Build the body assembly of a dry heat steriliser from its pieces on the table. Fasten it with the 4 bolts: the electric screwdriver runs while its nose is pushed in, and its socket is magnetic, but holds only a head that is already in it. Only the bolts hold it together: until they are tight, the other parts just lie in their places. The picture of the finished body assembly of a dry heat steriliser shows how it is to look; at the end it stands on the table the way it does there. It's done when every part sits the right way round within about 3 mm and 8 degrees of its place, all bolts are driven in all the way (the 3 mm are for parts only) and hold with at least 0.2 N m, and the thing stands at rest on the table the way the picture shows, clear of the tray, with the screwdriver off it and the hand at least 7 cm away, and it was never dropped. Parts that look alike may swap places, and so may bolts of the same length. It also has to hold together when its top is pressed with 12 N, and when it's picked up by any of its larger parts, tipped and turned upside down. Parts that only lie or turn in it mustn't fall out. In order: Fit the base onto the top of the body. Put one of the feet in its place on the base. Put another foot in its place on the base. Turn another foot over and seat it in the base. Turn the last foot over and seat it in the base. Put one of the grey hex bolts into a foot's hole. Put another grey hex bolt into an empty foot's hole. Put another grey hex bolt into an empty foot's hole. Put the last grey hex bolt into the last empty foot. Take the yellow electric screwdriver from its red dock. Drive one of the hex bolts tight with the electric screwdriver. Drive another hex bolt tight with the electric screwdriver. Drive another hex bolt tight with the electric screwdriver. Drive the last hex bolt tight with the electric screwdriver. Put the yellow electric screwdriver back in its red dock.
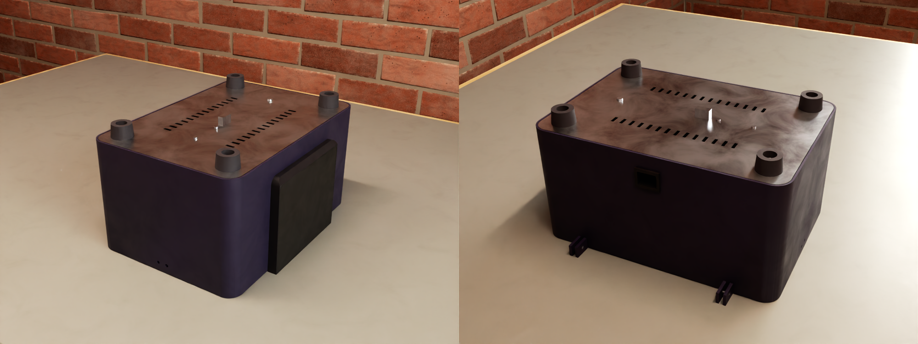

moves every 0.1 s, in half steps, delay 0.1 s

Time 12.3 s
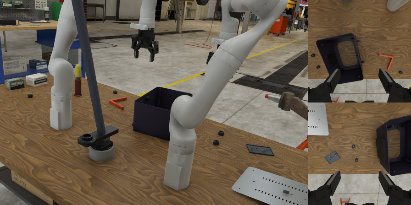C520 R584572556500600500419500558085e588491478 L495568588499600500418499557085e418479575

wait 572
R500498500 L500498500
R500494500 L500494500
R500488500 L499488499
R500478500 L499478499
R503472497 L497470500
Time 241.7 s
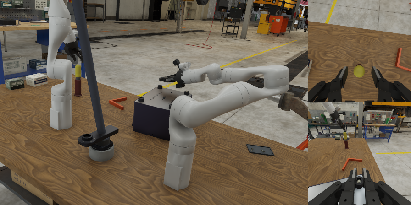C520 R524597621426533559563501578014e628555510 L394596673523587545590499456057e400479580

R563500457470508498500
R570506448466510496500
R577510446464512498500
R575510446464512498500
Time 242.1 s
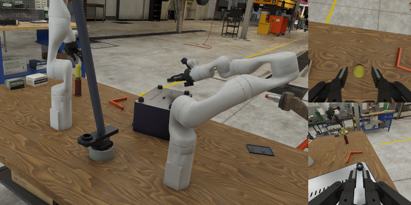C520 R537597611431546555568516572014e627538498 L394596673523587545590499456057e400479580

R576512447464514495500
R575514449466514494500
R576518447466516494500
R579526447466516494500
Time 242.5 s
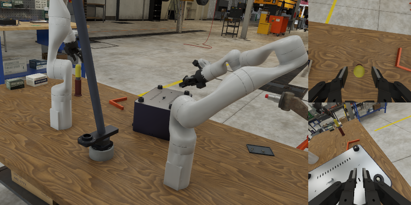C520 R553600600437561549575531558014e622524488 L394596673523587545590499456057e400479580

R578530449466518494500
R575536446466518494500
R573536445468520493500
R577536443470522492500
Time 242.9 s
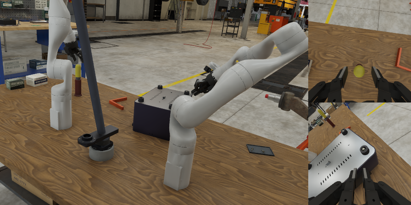C520 R569607589446574540583540539014e617515483 L394596673523587545590499456057e400479580

R574536443470522489500
R576534444470522489500
R575534446471522490500
R573536447472522489500
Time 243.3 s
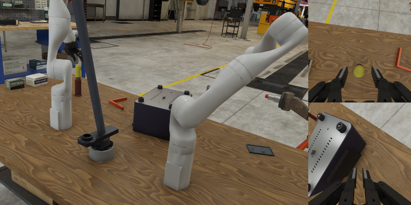C520 R585614577457585531590540515014e611509482 L394596673523587545590499456057e400479580

R573538447472524489500
R576536447472524486500
R577538446474524485500e487490512
R575534449475524486500
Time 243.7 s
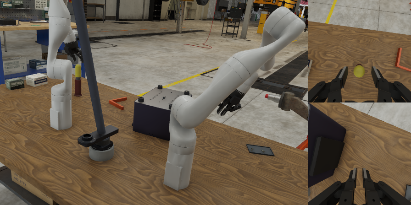C520 R601622565468593521594534492014e608506484 L394596673523587545590499456057e400479580

R576536447476526484500
R573534447478526483500
R573532447478526483500
R576532450479528484500
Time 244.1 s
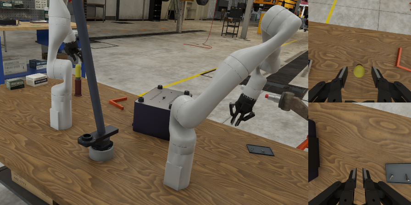C520 R616629553481598509593521469014e606505487 L394596673523587545590499456057e400479580

R573532450481526483500
R565536451483524483500
R553538461488518484500
R538542469489514488500
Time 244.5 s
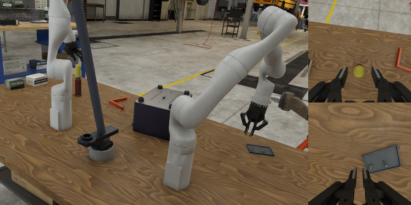C520 R631636543493600499587506450014e605506492 L394596673523587545590499456057e400479580

R520538486494508492500
R510532495
R501522501499500499500
R499516499
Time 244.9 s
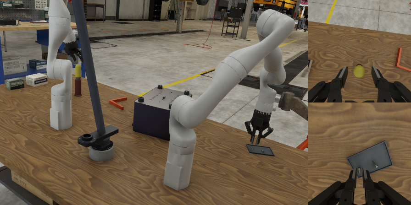C520 R635644540497600496584500446014e607509496 L394596673523587545590499456057e400479580

R499506501
hold
hold
hold
